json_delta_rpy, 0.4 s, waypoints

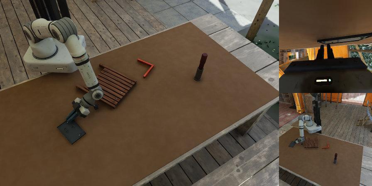R 500 237 788, 51 -70 -51, 81 58 1, 10. Base. Camera 1133 662 1849, -62 -2 -78, -4 100 1

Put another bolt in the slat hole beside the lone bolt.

{"arm": {"position": {"x": 2.0, "y": 2.0, "z": -11.2}, "rotation": {"roll": 0.0, "pitch": 0.0, "yaw": 0.5}}, "base": {"forward": 0.2, "left": 0.0, "turn_left": 0.0}}
